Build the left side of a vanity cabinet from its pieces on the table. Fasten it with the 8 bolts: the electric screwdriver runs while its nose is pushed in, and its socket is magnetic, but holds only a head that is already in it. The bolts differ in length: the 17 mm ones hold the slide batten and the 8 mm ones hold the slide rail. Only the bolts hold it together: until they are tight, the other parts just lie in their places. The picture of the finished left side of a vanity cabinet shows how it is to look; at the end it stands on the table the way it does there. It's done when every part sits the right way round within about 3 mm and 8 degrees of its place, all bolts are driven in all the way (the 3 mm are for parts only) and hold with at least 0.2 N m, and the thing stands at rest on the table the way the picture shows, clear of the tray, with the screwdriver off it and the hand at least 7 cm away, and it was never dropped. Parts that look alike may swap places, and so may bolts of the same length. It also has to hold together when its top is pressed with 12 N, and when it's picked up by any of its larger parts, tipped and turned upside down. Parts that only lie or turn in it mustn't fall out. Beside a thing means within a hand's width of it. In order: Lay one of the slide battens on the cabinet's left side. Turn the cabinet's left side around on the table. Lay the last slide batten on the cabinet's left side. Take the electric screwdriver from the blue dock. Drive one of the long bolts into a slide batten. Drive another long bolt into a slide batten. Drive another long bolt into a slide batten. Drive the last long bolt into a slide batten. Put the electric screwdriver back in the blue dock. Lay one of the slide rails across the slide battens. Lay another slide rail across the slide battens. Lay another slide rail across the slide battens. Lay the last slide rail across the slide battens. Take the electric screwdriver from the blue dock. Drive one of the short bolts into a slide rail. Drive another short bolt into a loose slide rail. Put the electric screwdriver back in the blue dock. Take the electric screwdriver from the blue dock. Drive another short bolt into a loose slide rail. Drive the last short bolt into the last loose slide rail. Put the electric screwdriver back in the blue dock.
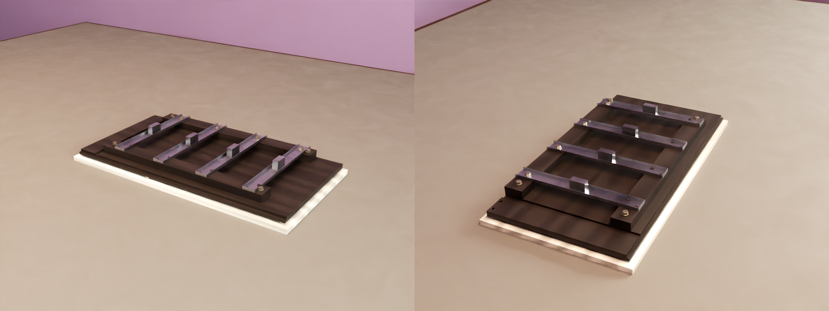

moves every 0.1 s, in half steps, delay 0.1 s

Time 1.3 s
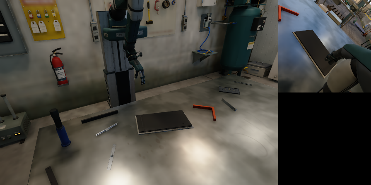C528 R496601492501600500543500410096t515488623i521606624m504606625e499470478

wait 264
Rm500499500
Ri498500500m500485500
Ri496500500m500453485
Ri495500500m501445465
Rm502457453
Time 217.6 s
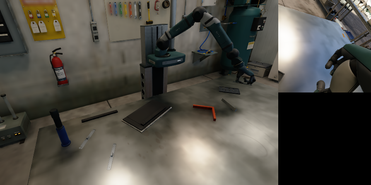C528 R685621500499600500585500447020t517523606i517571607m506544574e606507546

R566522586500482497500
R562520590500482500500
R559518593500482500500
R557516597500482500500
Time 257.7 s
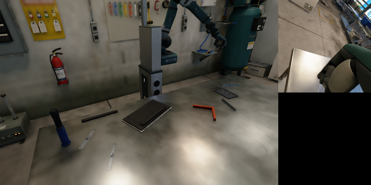C528 R674579593500600500599500489000t521544580i517548624m506544574e575475600

R500500470499506499500 B500500517
R500500470500506500500 B500500510
R500500467500508500500
R500500470500506500500 B499500500
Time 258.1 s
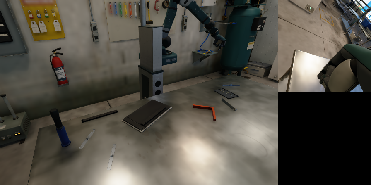C528 R674579592500600500599500488000t521544580i517548624m506544574e574475601

R498500477500504500500 B498500499
R498500486 B496500499
B495500499
R500500497500500500500 B493500500
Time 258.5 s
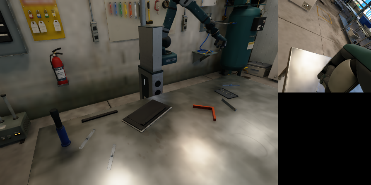C528 R673579588500600500599500485000t521544580i517548624m506544574e573475599

B492500500
B491500500
B491500500
B490500500
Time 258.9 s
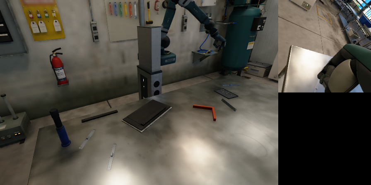C528 R670579586500600500599500485000t521544580i517548624m506544574e570475598

B489500500
B489500500
B489500500
B501500498
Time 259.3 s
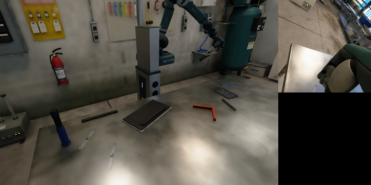C528 R667579586500600500599500486000t521544580i517548624m506544574e567475596

R499500493500502500500
hold
R501502504500500500500
R496496504500498500500
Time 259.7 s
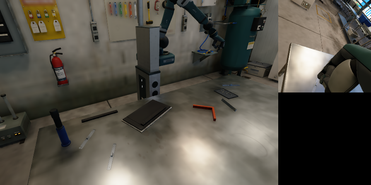C528 R667579584500600500599500484000t521544580i517548624m506544574e567475596

R503500506
hold
hold
hold
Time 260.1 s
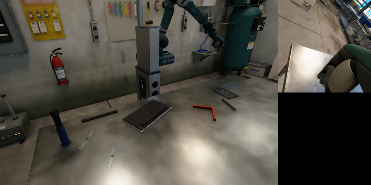C528 R668579585500600500599500485000t521544580i517548624m506544574e568475597

R500500497
R500500500
hold
hold
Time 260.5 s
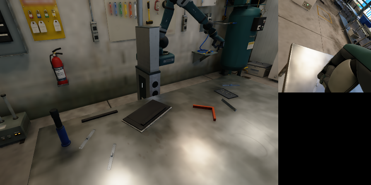C528 R667579585500600500599500485000t521544580i517548624m506544574e568475597

hold
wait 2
B501500500
B504500500
B506500500
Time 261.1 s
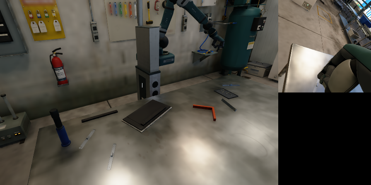C528 R668579585500600500599500485000t521544580i517548624m506544574e568475597

B505500500
B499500500
hold
hold
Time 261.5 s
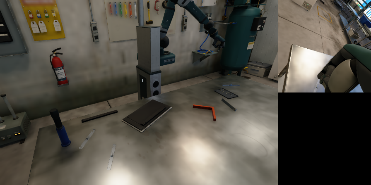C528 R668579586500600500599500486000t521544580i517548624m506544574e569475597

hold
hold
hold
hold
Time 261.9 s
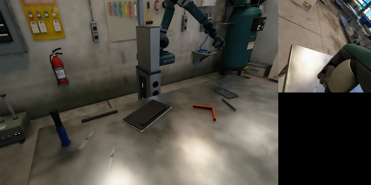C528 R669579586500600500599500485000t521544580i517548624m506544574e569475597

hold
hold
hold
hold
hold
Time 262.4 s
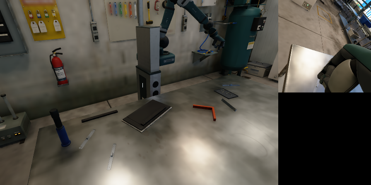C528 R668579586500600500599500485000t521544580i517548624m506544574e569475597

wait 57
B502500500
B510500500
B518500500
B519500500
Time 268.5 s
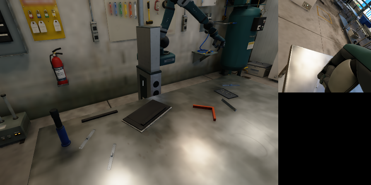C528 R671579587500600500599500485000t521544580i517548624m506544574e572475599

B511500499
R496498490500502500500 B503500488
R494496470500506500500 B499500470
R496500449500512500500 B499500452
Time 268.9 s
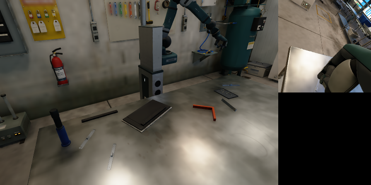C528 R673579582500600500598500480000t521544580i517548624m506544574e575475598

R495502439500514500500 B500500443
R489500447500512500500 B500500443
B500500453
R501500510500496500500 B500500471
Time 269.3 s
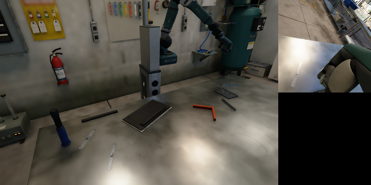C528 R666579551499600500590500457000t521544580i517548624m506544574e575475592

R513500540499490499500 B497500490
R518500557500486500500 B488500500
R512498551500488500500 B473500502
R506498533500492500500 B458500501
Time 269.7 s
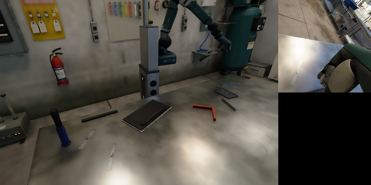C528 R663579558499600499593501464000t521544580i517548624m506544574e570475591

R500498514 B447500502
R500498508 B441500501
B439500501
B441500501
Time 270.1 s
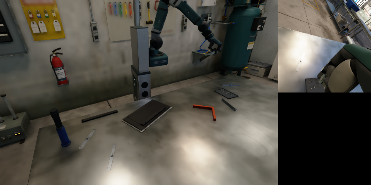C528 R642579554500600500594500465000t521544580i517548624m506544574e547475585

R501500501500500500500 B447500501
B458500501
R503502500 B472500501
B487500500
